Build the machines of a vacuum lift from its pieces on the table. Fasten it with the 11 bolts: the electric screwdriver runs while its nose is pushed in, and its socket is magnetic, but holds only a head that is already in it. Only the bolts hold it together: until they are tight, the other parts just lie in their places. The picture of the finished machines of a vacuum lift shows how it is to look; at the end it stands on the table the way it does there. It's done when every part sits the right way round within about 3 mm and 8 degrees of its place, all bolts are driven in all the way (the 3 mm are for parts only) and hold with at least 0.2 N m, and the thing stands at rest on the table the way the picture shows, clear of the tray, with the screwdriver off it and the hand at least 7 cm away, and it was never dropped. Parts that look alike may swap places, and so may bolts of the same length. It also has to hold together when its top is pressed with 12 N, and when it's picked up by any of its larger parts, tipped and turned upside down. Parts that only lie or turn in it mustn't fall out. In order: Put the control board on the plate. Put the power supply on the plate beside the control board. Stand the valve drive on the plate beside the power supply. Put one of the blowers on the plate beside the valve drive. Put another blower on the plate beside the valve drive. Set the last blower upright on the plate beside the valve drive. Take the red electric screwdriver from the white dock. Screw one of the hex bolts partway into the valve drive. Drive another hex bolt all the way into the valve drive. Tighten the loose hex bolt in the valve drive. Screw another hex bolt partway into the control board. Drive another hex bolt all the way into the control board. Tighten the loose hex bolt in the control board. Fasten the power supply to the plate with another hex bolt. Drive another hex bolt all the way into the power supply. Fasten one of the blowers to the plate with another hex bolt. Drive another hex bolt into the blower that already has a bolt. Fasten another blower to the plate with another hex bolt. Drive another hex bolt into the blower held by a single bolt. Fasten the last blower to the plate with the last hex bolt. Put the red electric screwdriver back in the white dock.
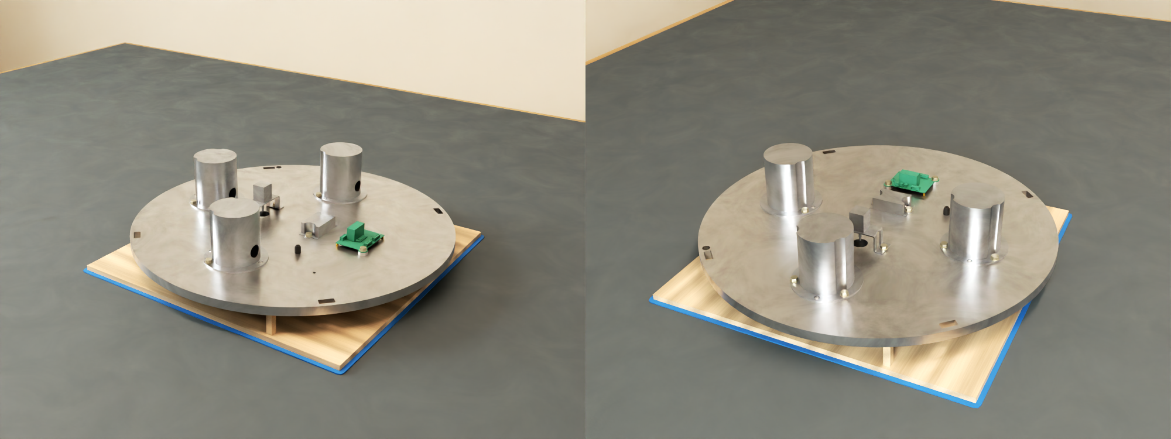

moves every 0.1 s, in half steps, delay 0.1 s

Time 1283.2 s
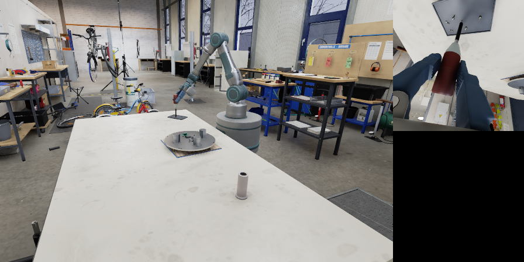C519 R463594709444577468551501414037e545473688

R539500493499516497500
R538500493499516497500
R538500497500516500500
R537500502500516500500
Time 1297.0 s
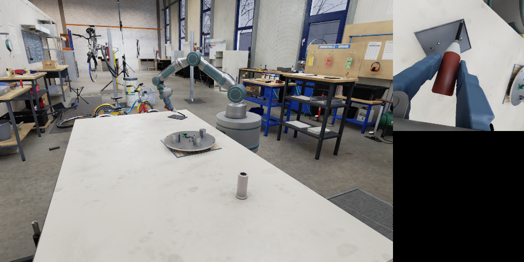C519 R452608708543587477531462413037e502506690

R499494526487516499500
R500494520489512500500
R502496512496508500500
hold
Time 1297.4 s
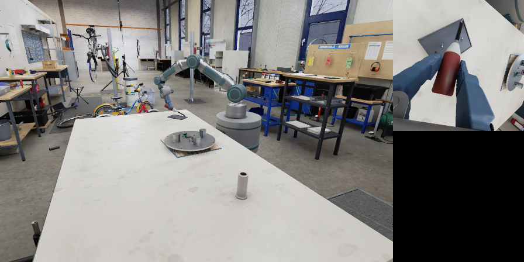C519 R452608713539584463520453414037e502511698

hold
hold
hold
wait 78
R504498500
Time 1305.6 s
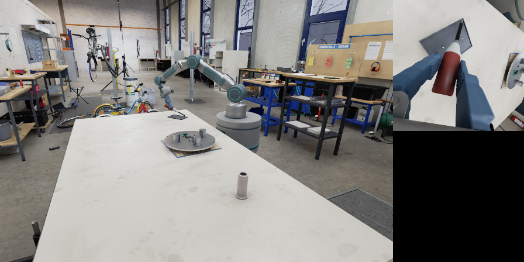C519 R452608714539584462519453414037e502511698

R509500499
R511504498
R512504496500500500500
R510502497
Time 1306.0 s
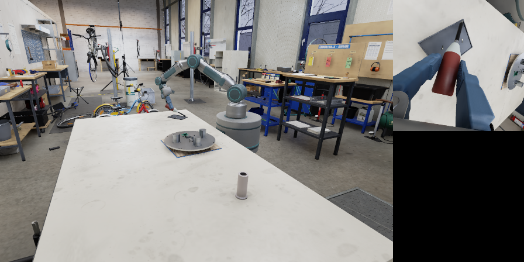C519 R453609714539584462519453414037e503511699

R507500498
hold
R503498497
R503498497
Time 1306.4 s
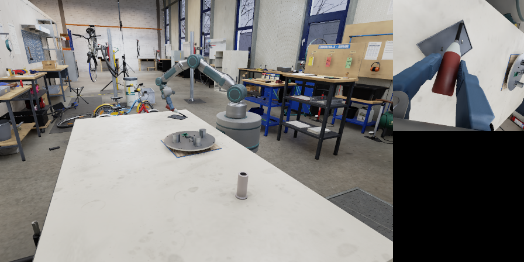C519 R454610714539584462519453414037e503511699

R504498500
R506496500
hold
R505494498
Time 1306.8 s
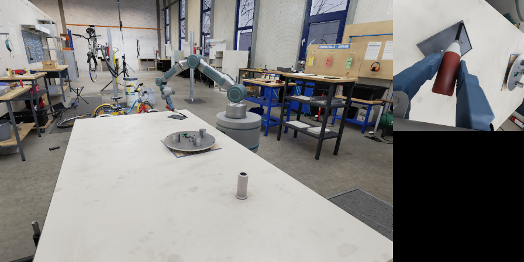C519 R454610713539584462519453414037e503511699

R501492498
R491488501
R482484502
R478484502
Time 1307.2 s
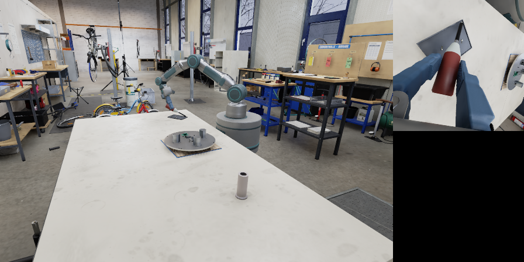C519 R453609714539584462519453414037e503511698

R478484500
R487488499
hold
hold
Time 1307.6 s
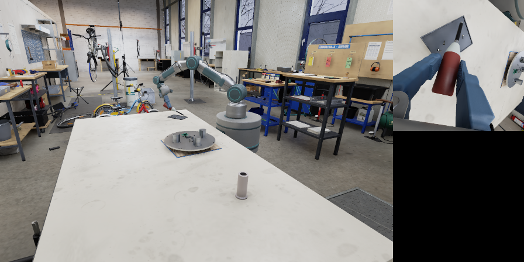C519 R449607714539584462519453414037e501513698

hold
R503496499
hold
hold
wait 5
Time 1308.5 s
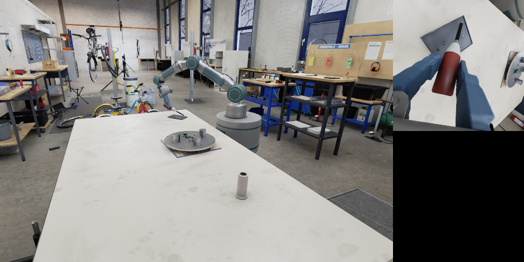C519 R449607714539584462519453414037e501513698

hold
hold
hold
hold
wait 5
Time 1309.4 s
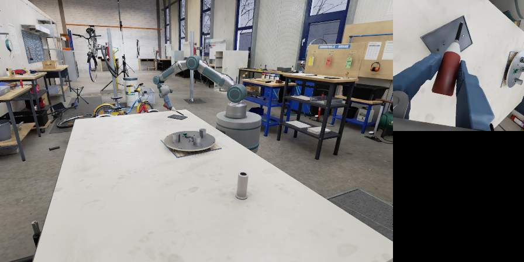C519 R449607714539584462519453414037e501513698

hold
hold
hold
hold
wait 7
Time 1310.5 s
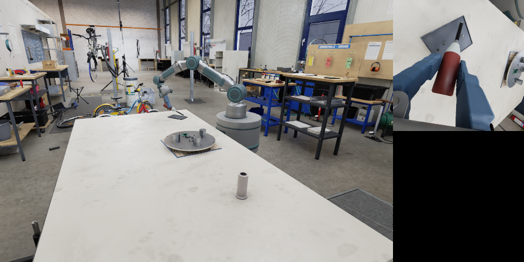C519 R449607714539584462519453414037e501513698

hold
R503484499
R501468498
R501444498
R501418496
R504400489499498502500
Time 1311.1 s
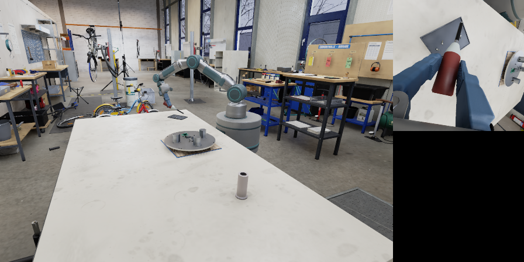C519 R449601714539584462519453414037e502511698

R506392479497496503500
R515408456493490506500
R527434436491482512500
R536462415487476516500
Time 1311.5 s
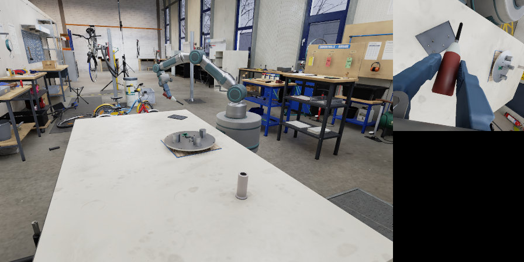C519 R450580707537585462525451417037e510497691

R539480408485474517500
R538492403486472518500
R540494403487472518500
R542496403485474519500
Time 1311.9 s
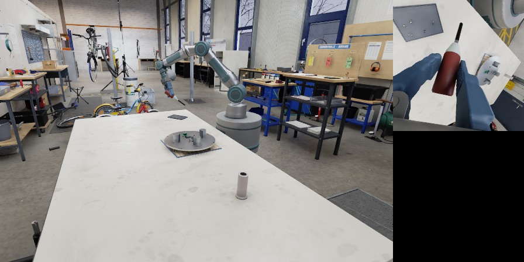C519 R457576690534585461545448427037e518487682

R544500403484474518500
R541500404485474518500
R537500404485472519500
R536496403484472518500
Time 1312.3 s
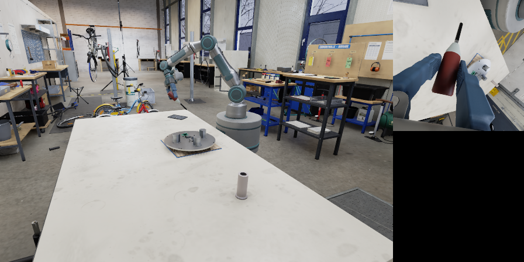C519 R467577666530585457568450446037e530477671

R539494402485474519500
R542492404485474519500
R540494404485474518500
R536494402486472518500
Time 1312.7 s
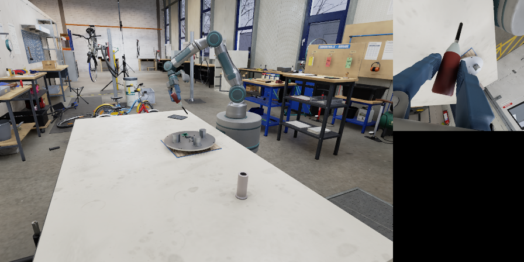C519 R475577646527585454583456467037e538472663

R535494398486472519500
R538494398484474518500
R536496397484474519500
R535496398483474518500
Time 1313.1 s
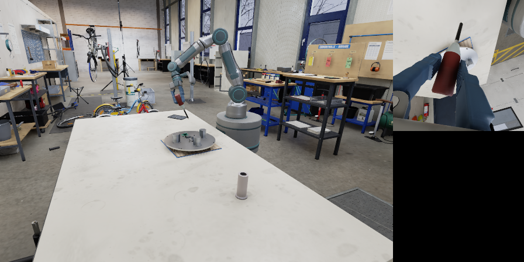C519 R481576627525583451592464486037e544469658

R535494398484472519500
R537494399485472519500
R538494402484474520500
R537496406483474519500
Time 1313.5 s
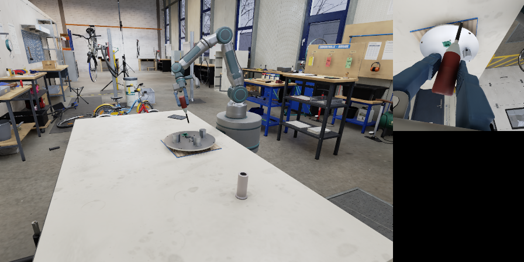C519 R489576604524582447597477510037e549468653

R536496407484474518500
R533500409484474519500
R533506414485476518500
R524518438489482512500
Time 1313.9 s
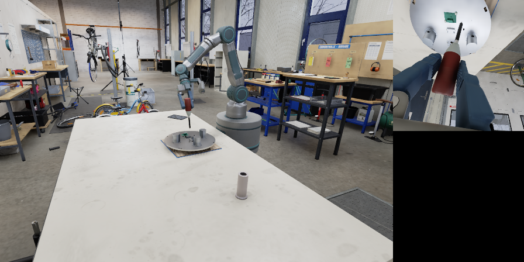C519 R496576584524579443595493530037e551467648

R508528469
R497524492497498501500
R497510503499500502500
hold
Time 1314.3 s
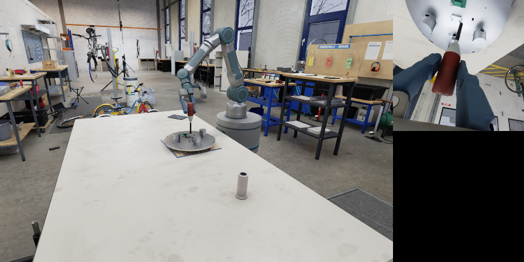C519 R499582575525577441592499538037e547469644

R501496503
hold
hold
hold
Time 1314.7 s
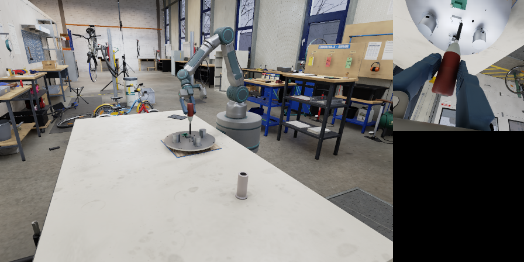C519 R499582576524577442592500538037e548469644

hold
hold
hold
hold
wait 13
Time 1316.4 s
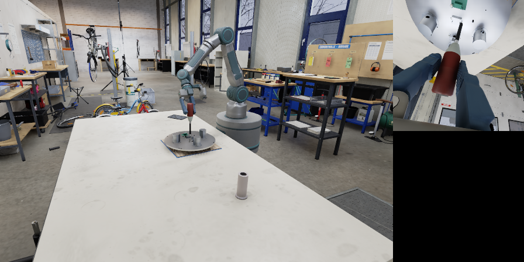C519 R499582576524577442592500538037e548469644

hold
hold
hold
hold
hold
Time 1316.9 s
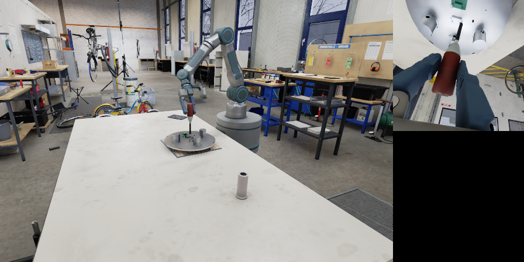C519 R499582576524577442592500538037e548469644

hold
hold
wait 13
R502498501
R503502499
